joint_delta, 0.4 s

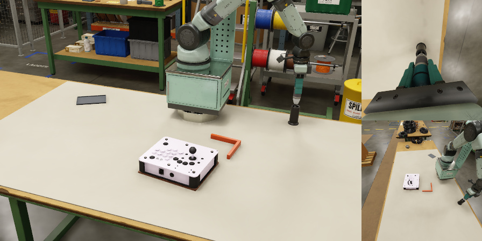R joints -80 41 23 109 -28 33 23, -59 439 168, -1 5 -100, -99 -13 0, 33. Camera 1645 509 829, -84 -31 -45, -34 94 0

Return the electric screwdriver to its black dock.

R488523483501486474512467
